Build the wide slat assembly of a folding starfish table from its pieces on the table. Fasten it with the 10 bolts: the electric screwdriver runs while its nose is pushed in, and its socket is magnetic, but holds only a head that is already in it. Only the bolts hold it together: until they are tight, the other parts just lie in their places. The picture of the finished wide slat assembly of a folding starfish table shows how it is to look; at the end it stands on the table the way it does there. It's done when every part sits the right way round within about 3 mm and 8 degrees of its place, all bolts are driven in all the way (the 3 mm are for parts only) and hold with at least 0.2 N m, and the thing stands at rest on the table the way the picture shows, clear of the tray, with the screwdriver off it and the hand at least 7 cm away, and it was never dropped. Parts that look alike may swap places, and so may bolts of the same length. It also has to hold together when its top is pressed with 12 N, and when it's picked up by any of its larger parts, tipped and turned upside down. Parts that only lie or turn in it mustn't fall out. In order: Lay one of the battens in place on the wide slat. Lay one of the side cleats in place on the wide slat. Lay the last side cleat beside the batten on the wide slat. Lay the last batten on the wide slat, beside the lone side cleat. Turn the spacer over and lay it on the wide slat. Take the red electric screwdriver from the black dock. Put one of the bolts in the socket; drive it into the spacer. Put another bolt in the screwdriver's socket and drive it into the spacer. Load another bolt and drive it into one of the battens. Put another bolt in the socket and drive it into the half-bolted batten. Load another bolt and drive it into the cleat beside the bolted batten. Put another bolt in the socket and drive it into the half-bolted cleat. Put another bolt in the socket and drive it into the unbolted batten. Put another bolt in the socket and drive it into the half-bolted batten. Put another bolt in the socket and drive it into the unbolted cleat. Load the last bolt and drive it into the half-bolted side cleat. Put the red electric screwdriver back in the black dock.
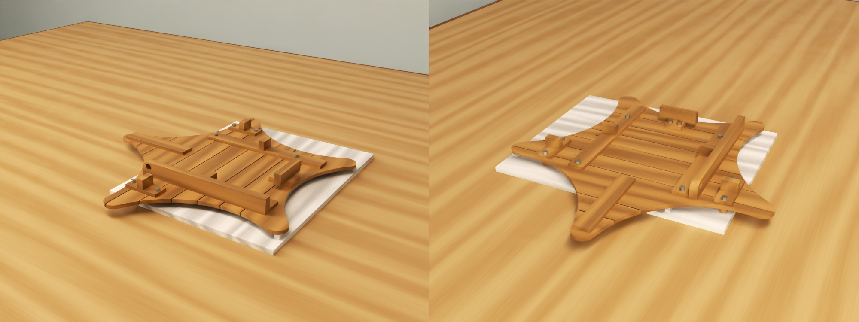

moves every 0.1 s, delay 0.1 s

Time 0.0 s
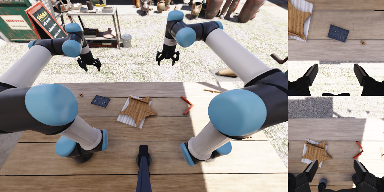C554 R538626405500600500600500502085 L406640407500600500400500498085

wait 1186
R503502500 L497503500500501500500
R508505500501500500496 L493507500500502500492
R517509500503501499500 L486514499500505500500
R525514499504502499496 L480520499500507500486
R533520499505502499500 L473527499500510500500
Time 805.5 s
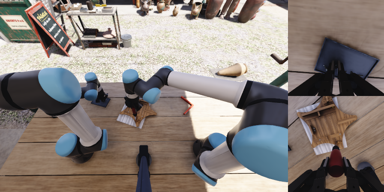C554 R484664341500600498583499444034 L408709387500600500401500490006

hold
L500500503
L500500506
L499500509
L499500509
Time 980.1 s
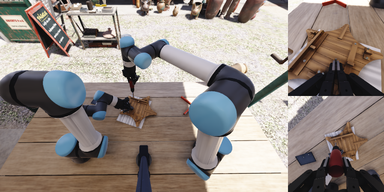C554 R478645385499600498583500444034 L475703363572569505508499400002

R497470472 L499490500498508489500
R496481464 L499491500498509487500
R495488461 L499491501498509485500
R496494470 L498491501497509485500
R497496481 L498491501497509485500
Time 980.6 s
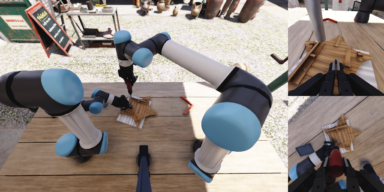C554 R476633367500600499583500444034 L474697364588547490491495401002

R499498492 L499491501498509485500
R500499498 L499491501498509485500
L498491501498509485500
L498492501498509485500
L498493501498508486500
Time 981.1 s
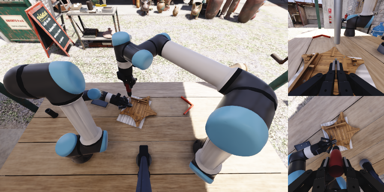C554 R475632364500600498583499444034 L473692364595520475475498403002

L498494500498507488500
L499496500498505492500
L500498500499504495500
hold
hold
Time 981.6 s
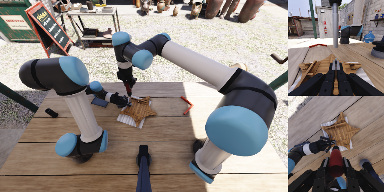C554 R475633364500600498583499444034 L473690365594508468467500405002

hold
hold
hold
L500500500500500499500
hold
hold
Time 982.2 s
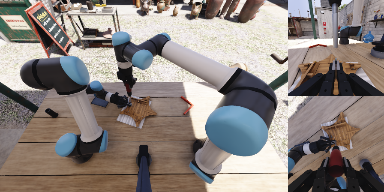C554 R475633364500600498583499444034 L473690364594507467467500406002

hold
hold
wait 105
R500500500
R501503500
R501507499
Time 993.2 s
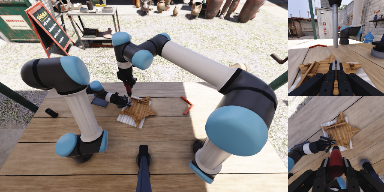C554 R475633364500600498583499444034 L473690364594506467467500406002

R500511500
R500512500
R500511500
R500508500
R500506500 L500499500
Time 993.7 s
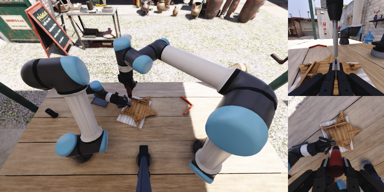C554 R475639364500600498583499444034 L473690364594506467467500406002

R500505500
R500504500
R500506500
R500507500
R500508500
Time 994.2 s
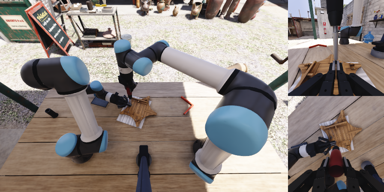C554 R475641364499600498583499444034 L473690365594507467467500406002

hold
R499505500
hold
R499505500
R499504500 L500498499
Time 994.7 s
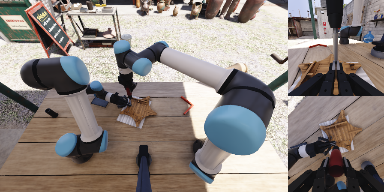C554 R475642364500600498583499444034 L473690365594507467467500406002

hold
R500502500
R500499500
hold
hold
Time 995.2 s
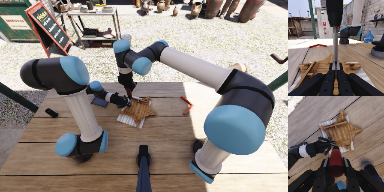C554 R475641364500600498583499444034 L473690364594507467467500406002

hold
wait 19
R500501500
R500498500
R500493500
R500486501
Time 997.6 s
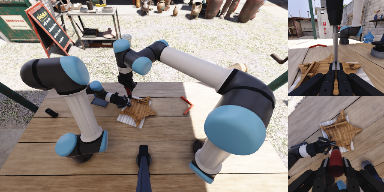C554 R475641364500600498583499444034 L473689364594507467467500406002

R500480500
R500482500
R499488500
R500494500
hold
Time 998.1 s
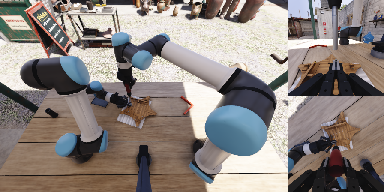C554 R475633364500600498583499444034 L473689364594506467467500406002

hold
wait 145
L500500500500500501500
L500500500500500503500
L500500500501500504500
L499500501502500505500
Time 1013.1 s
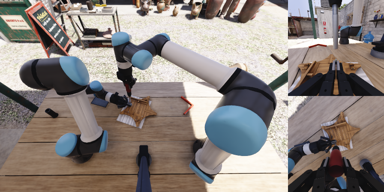C554 R475633364500600498583499444034 L473689364594508467467499406002

L499499501503500506500
L499499500502500506500
L500499500501500504500
L500500500501500503500
L500500500
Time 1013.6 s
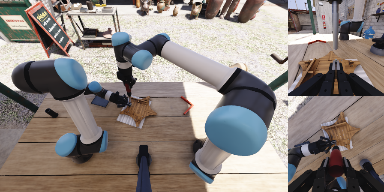C554 R475633364500600498583499444034 L472689364593518467467499406002

hold
hold
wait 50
R500500500
R501504500
R501509499
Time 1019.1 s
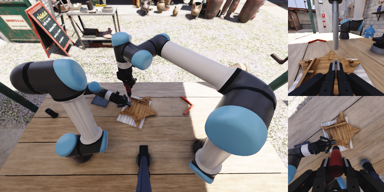C554 R475634364500600498583499444034 L472689364592519467467499406002

R501511499
R500512499
R500510500
R500508500
R500506500 L500499500
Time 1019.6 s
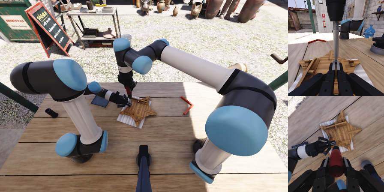C554 R475639364500600498583499444034 L472689364592519467467499406002

R500505500
R500504500
R500507500
R500507500
R500507500
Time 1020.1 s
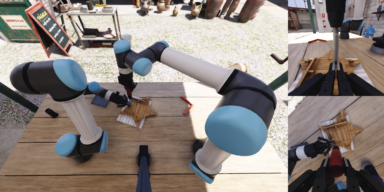C554 R475642364499600498583499444034 L472689364592520467467499406002

R499506500
R499504500
R499503500
R499503501
hold
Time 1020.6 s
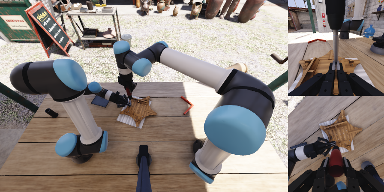C554 R475642364500600498583499444034 L472689365592520467466499406002

R499503500
R499501500
R500499500 L500499500500499499494
R500499500
hold
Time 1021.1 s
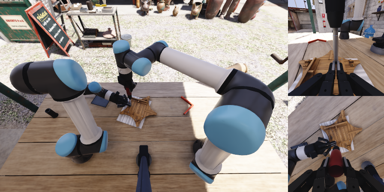C554 R475641364500600498583499444034 L472689364593519467467500406002

L500499500500500500500
hold
hold
hold
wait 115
L501499500500500500514
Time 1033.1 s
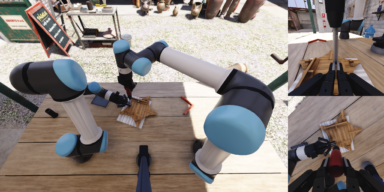C554 R475641364500600498583499444034 L472689364592520467467500406002

L501499500500500500503
L499499500
L495498502
L490495504
L483492506500500501500
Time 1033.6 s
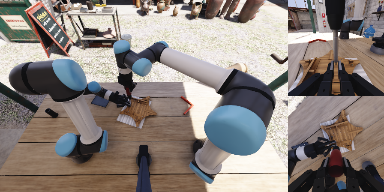C554 R474642365498600499583501444034 L471689365592520467467499406010

R502502500 L477491508499499502500
R505500502 L473493510498499506500
R512497505 L472496511496499509500
R521497509 L473499511495498513500
R529498512 L474503510494496516500
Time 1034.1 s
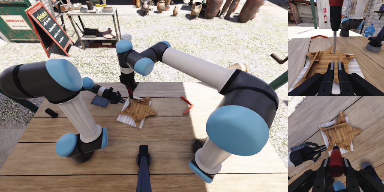C554 R478642366499600498583499444034 L458685370591528469470492405008

R538499516 L475504510494495518500
R541504517 L475505511494495518500
R540512516 L475505511494495518500
R535519514 L475505510495494518500
R528522511 L474505510495493518500
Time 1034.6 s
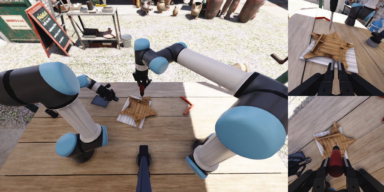C554 R499646375499600498583500444034 L444688375580552472484473405008

R520521508 L475505510496492518500
R513516505 L475506511496492518500
R507509503 L475505511496492517500
L474505511497491517500
R500500500 L474505510498490517500
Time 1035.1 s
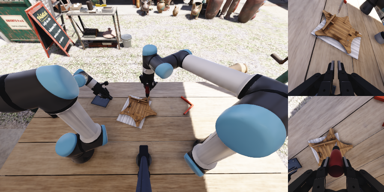C554 R507655378499600498583499444034 L430690381564573477508464407008

L474505510498490517500
L474504511498490517500
L474504511499489517500
L475505510500489517500
L475505510500489517500
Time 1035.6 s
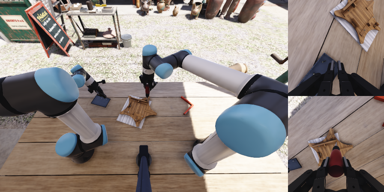C554 R507655378500600498583499444034 L414693387541590486540469414008

L475505511501488516500
L477506510502488516500
L480507508502488515500
L485509506503488515500
L490511504503489515500
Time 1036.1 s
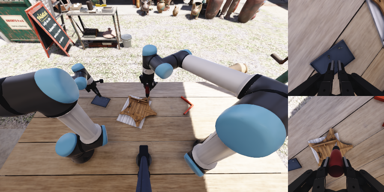C554 R507655378500600498583499444034 L403696391519598493563483424008

L495512502503490513500
L498511501503491510500
L499508500502494507500
L500505500502497504500
L501502500501499502500
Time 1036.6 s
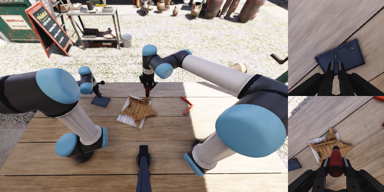C554 R507655378500600498583499444034 L400701392501600499575498434008

hold
L500500500
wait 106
R500501500
R499504499
R498507499
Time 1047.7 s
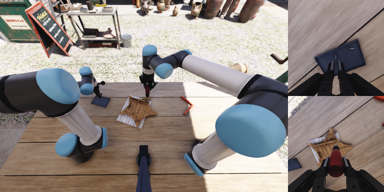C554 R507655378500600498583499444034 L401701392500600499576500435008

R499509499
R500510500
R500510500
R500509500
R500506500
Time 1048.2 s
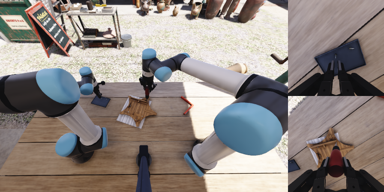C554 R506660378500600498583499444034 L401701392500600499576500435008

R500505500
R500505500
hold
hold
R500503499
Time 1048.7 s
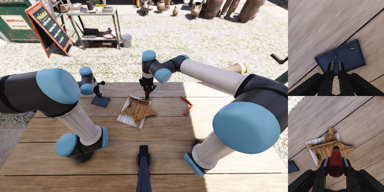C554 R506662378500600498583499444034 L401701392500600499576500435008

R500504499
hold
hold
hold
hold
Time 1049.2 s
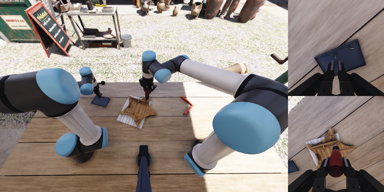C554 R506662378500600498583499444034 L401701392500600499576500435008

R500503500
hold
R500504500
hold
hold
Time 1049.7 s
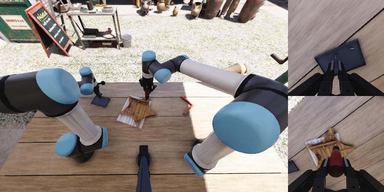C554 R506663378500600498583499444034 L401701392500600499576500435008

hold
R500504500
hold
hold
R500504499
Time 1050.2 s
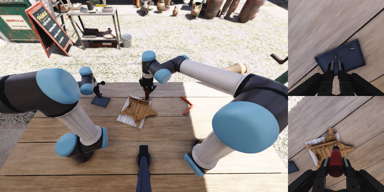C554 R506663378500600498583499444034 L401701392500600499576500435008

hold
hold
hold
R501504500
hold
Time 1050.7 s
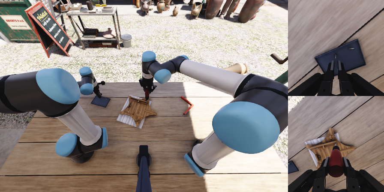C554 R506663378500600498583499444034 L401701392500600499576500435008

R500504500
hold
hold
hold
hold
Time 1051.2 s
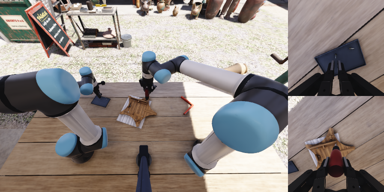C554 R506663378500600498583499444034 L401701392500600499576500435008

R500504500
hold
hold
hold
R500504499
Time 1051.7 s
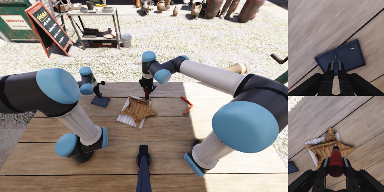C554 R506664378500600498583499444034 L401701392500600499576500435008

L500501500
R501504500 L500505500
L500509500
L499514500
L499517500
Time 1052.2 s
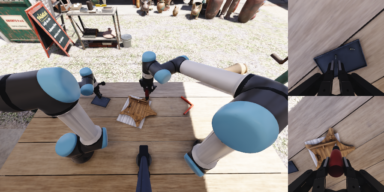C554 R506664378500600498583499444034 L401703392500600499576499435008

R500505500 L500514500
L501509500
R500504499 L500504500
L500502500
hold
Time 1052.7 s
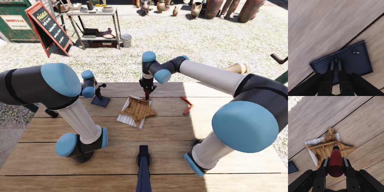C554 R506664378500600498583499444034 L400709392500600499576499435008

hold
hold
R500505500
hold
hold
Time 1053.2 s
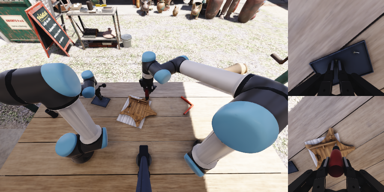C554 R506664378500600498583499444034 L400709392500600500576500435008

R500504500
L500501500500500500495
hold
hold
hold
hold
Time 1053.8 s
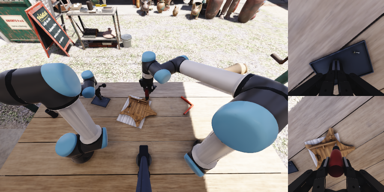C554 R506664378500600498583499444034 L400709392500600500576500435002

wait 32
L500500500
L500498500
L502494499
L505489499499502499500
L509485498499505497500
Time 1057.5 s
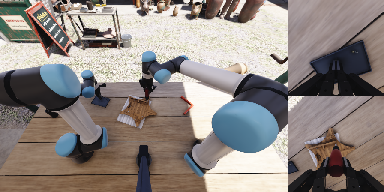C554 R506664378500600498583499444034 L401707392501600499575499434002

L515483496498508496500
L521483494497511495500
L525484494496514493500
L528486493496515492500
L530487492497515492500
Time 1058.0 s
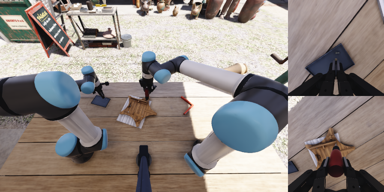C554 R506664378500600498583499444034 L411699389509599494561490421002

L531488492497516491500
L530490492497516490500
L531492492497516490500
L532495492498515490500
L533497492499515490500
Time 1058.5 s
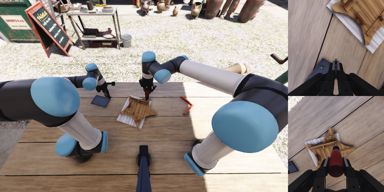C554 R506664378500600498583499444034 L428693385522596485532478408002

L533497491499515489500
L533497491499515489500
L532498492500515489500
L532500492500514488500
L532502492500514488500
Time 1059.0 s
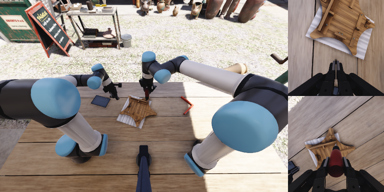C554 R506664378500600498583499444034 L446692380534591477501475403002

L532504492501514488500
L532507491502514487500
L532509491502514487500
L531510492502513487500
L529511492502512487500
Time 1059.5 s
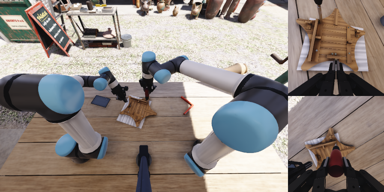C554 R506664378500600498583499444034 L464695376546583468470481407002

L526511492503512487500
L522511492504512487500
L517512493503510488500
L511512494502508490500
L507511495502506493500
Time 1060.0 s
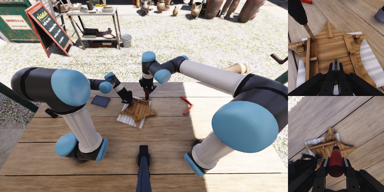C554 R506664378500600498583499444034 L476701372556573461448495415002

L504509497502503495500
L502507499
L500505500
L500502500500500500500
L500501500
